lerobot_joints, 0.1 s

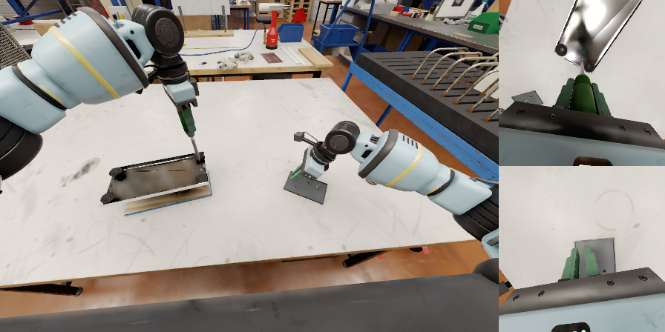R joints 86 47 -64 100 78 -73 161, 538 -194 69, 13 37 -92, 91 -40 -3, 12. L joints 122 21 -80 70 90 -103 -11, 603 134 258, 0 0 -100, 87 49 0, 31. Torso joints 396. Base. Camera 196 -6 536, 65 -5 -76, -8 -100 0
{"right_j1.pos": 85.5, "right_j2.pos": 46.9, "right_j3.pos": -64.5, "right_j4.pos": 100.1, "right_j5.pos": 78.1, "right_j6.pos": -73.4, "right_j7.pos": 160.7, "right_grip.pos": 11, "left_j1.pos": 122.2, "left_j2.pos": 20.6, "left_j3.pos": -79.5, "left_j4.pos": 69.7, "left_j5.pos": 89.7, "left_j6.pos": -103.0, "left_j7.pos": -11.2, "left_grip.pos": 28, "t1.pos": 396.1, "forward.pos": 0.0, "left.pos": 0.0, "turn_left.pos": 0.0}

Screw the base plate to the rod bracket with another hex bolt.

{"right_j1.pos": 89.6, "right_j2.pos": 46.0, "right_j3.pos": -67.7, "right_j4.pos": 96.4, "right_j5.pos": 75.3, "right_j6.pos": -83.9, "right_j7.pos": 161.0, "right_grip.pos": 11, "left_j1.pos": 122.1, "left_j2.pos": 20.7, "left_j3.pos": -79.5, "left_j4.pos": 69.8, "left_j5.pos": 89.7, "left_j6.pos": -103.0, "left_j7.pos": -11.1, "left_grip.pos": 1, "t1.pos": 396.1, "forward.pos": -0.1, "left.pos": -0.1, "turn_left.pos": 0.0}
